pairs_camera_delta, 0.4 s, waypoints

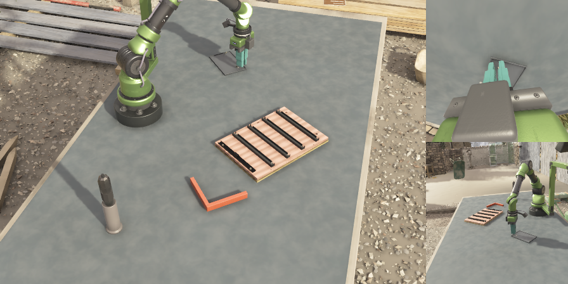R 111 -312 2114, 1 75 66, -61 53 -59, 10. Camera 1203, -2 -75 -66

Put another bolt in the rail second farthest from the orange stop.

position x=-30 y=-3 z=+26 rotation rx=+0.0 ry=-2.3 rz=-1.9 grip=-1
